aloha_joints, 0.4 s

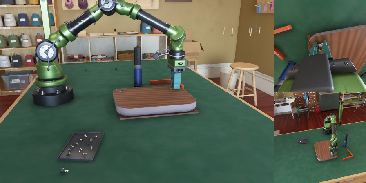R joints -3 51 -19 70 -4 73 -38, 532 -70 53, 0 0 -100, 2 -100 0, 19. Camera 200 -1078 375, 15 94 -32, 99 -16 -1
[-0.052, 0.883, -0.323, 1.217, -0.074, 1.280, -0.664, 0.20]

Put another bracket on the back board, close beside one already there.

[-0.050, 0.887, -0.323, 1.213, -0.073, 1.279, -0.665, 0.18]
